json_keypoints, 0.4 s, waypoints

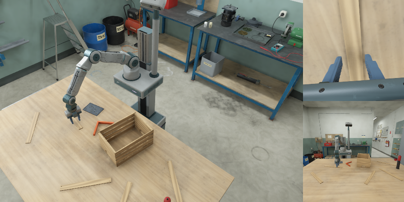R 672 -35 29, 1 0 -100, -97 24 -1, 46. Base. Camera 1237 1144 1351, -58 -45 -68, -63 78 2
{"arm": {"points": [671.1, -35.3, 149.2, 703.8, -43.1, 29.4, 639.7, -27.5, 29.1]}, "base": [0.0, 0.0, 0.000]}

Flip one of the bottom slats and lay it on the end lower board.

{"arm": {"points": [652.2, -109.6, 141.5, 684.9, -117.2, 21.7, 620.7, -102.1, 21.4]}}
